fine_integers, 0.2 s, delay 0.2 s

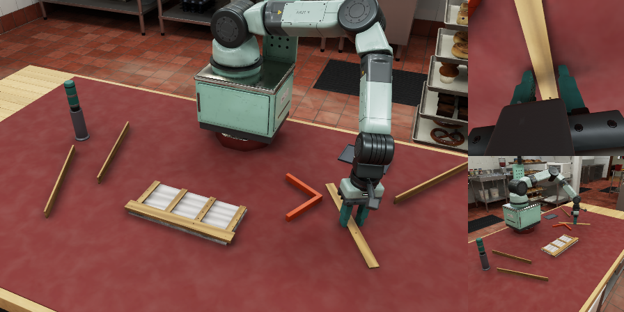R 286 413 14, 4 -7 -100, -53 84 -8, 34. Camera 1157 458 811, -74 -32 -59, -39 92 -1
28602,41301,1419,-8690,29950,-1197,3402

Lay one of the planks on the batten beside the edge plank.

28556,41282,1419,-8688,29950,-1184,2693
